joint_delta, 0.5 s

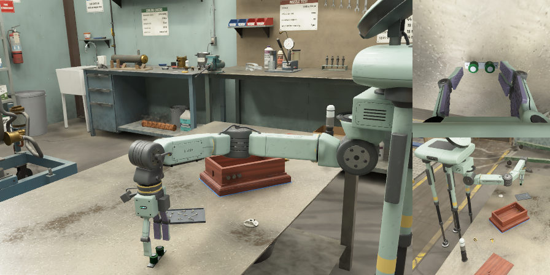R joints -9 90 -81 78 -91 99 71, 624 446 811, -2 0 -100, 27 -96 0, 74. Torso joints 581. Base. Camera -36 1133 1359, 55 -79 -27, -82 -57 -3

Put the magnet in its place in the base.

R505497493518489492511501 B500500500
